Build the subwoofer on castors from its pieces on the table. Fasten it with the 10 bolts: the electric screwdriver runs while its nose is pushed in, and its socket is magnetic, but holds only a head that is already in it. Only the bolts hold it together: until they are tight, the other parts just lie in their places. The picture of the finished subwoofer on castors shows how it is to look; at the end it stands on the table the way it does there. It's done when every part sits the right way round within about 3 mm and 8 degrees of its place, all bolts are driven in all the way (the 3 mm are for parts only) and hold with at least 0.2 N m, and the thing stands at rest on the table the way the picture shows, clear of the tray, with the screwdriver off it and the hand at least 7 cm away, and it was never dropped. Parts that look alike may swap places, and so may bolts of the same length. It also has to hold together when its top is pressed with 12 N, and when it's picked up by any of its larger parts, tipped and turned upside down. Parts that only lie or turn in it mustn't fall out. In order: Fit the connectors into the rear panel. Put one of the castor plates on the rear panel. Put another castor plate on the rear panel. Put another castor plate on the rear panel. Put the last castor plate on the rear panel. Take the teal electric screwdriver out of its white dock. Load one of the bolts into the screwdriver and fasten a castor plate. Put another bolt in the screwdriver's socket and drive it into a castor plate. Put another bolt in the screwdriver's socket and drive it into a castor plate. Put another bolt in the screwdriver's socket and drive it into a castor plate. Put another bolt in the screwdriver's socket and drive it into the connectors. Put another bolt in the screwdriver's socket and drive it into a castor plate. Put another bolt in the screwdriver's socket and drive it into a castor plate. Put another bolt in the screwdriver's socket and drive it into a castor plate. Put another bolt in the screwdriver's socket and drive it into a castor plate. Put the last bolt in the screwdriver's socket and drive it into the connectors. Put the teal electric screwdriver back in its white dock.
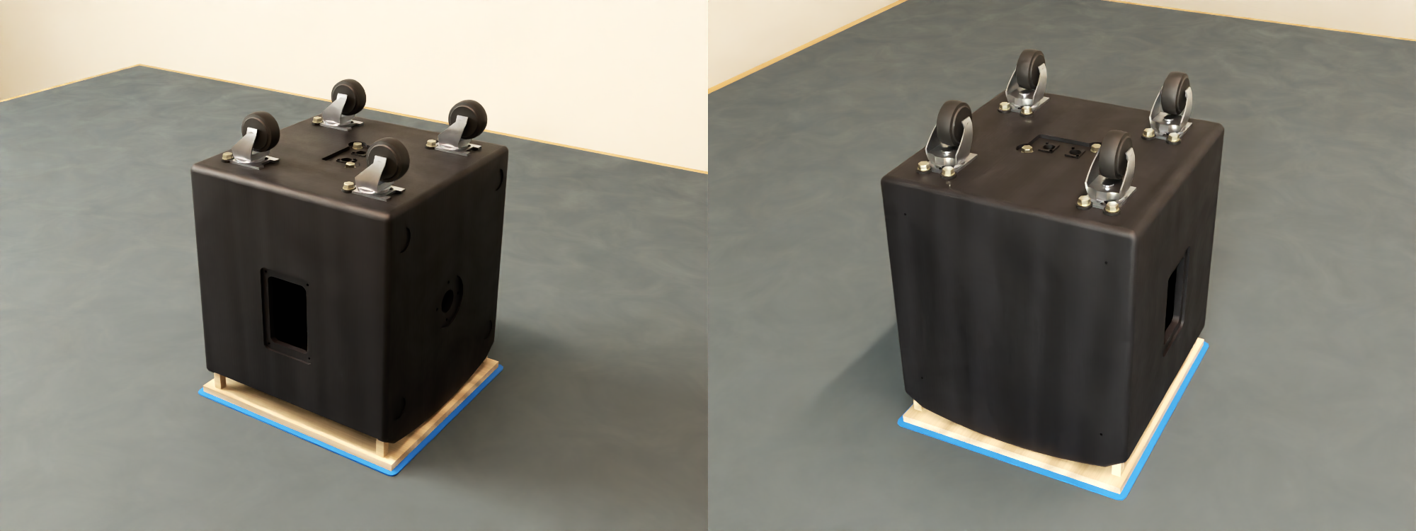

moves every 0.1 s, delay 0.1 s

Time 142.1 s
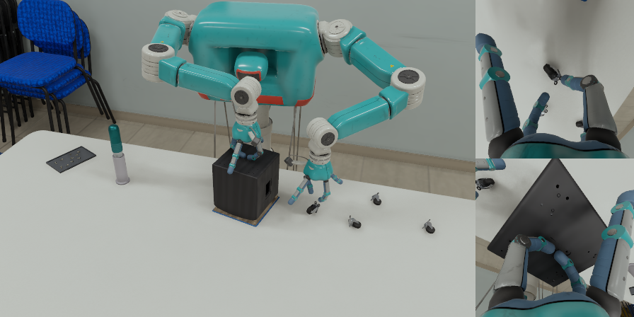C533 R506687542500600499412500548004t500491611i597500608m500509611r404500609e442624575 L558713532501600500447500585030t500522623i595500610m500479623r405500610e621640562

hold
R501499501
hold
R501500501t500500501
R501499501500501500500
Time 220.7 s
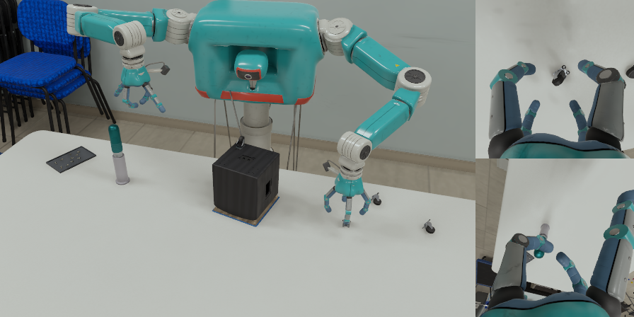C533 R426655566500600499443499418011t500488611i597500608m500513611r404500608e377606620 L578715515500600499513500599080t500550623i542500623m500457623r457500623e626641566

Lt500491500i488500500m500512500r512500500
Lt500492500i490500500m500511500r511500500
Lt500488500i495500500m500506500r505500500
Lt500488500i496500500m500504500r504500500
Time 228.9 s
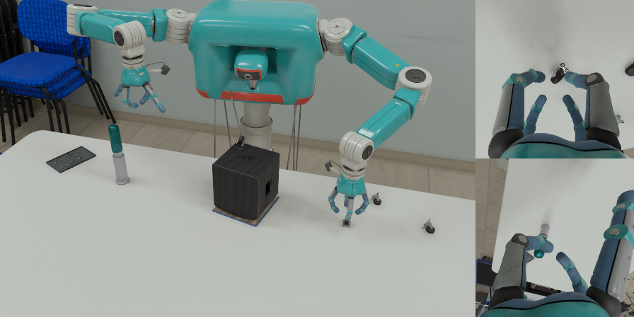C533 R426655566500600499443499418011t500488611i597500608m500513611r404500608e377606620 L579715515500600499513500599044t500529623i528500623m500471623r472500623e627641566

L501505501500505500500
L501509502500508500500
L502513503500509500500
L502514503500507500500
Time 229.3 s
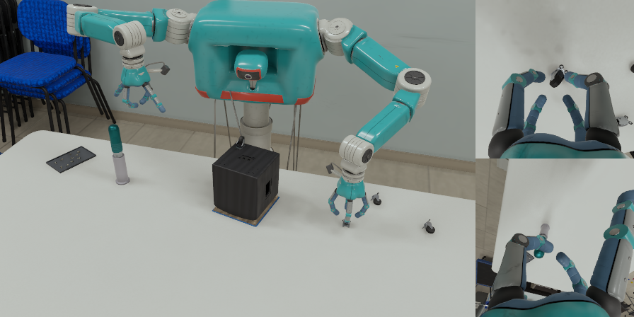C533 R426655566500600499443499418011t500488611i597500608m500513611r404500608e377606620 L579719516500600500523500597044t500529623i528500623m500471623r472500623e626643566

L501512501500504500500
L500508501
L500505501
hold
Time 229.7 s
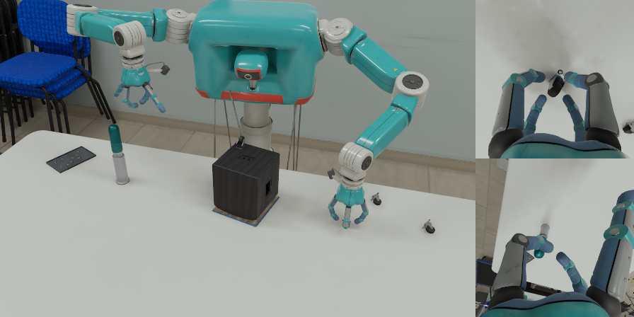C533 R426655566500600499443499418011t500488611i597500608m500513611r404500608e377606620 L579724516500600500526500596044t500529623i528500623m500471623r472500623e625645567

hold
Lt500499500i499500500m500501500r501500500
Lt500495500i495500500m500505500r505500500
hold
Lt500495500i495500500m500505500r505500500
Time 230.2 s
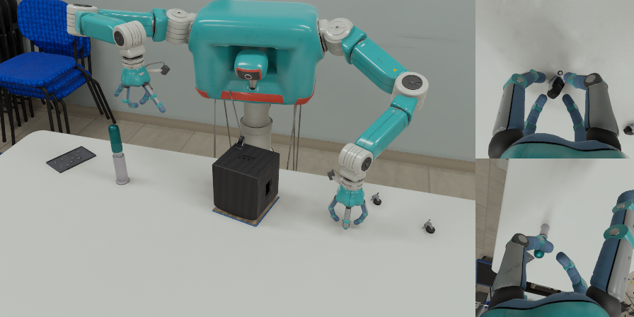C533 R426655566500600499443499418011t500488611i597500608m500513611r404500608e377606620 L580724516500600500526500597037t500525623i525500623m500475623r475500623e625645567

Lt500495500i495500500m500505500r505500500
Lt500495500i495500500m500505500r505500500
Lt500495500i495500500m500505500r505500500
Lt500495500i495500500m500505500r505500500
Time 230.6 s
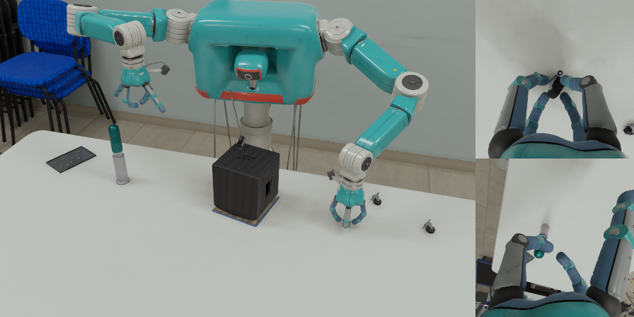C533 R426655566500600499443499418011t500488611i597500608m500513611r404500608e377606620 L579724516500600500526500597026t500519623i520500623m500480623r480500623e625645567

Lt500495500i495500500m500505500r505500500
Lt500495500i495500500m500501500r505500500
Lt500500499i495500500r505500500
Li495500500r501500500
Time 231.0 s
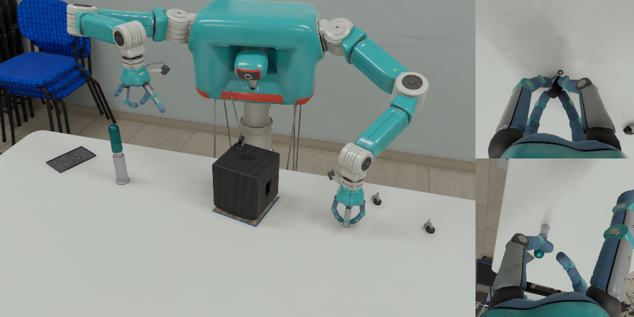C533 R426655566500600499443499418011t500488611i597500608m500513611r404500608e377606620 L580724516500600500526500597023t500517624i515500624m500481624r485500624e625645567

Lt500497499i499500499m500503499r502500499
L500498500t500492497i494500496m500509496r508500496
L500497500t500489495i488500493m500514493r514500493
L500494501t500488495i485500492m500517492r516500492
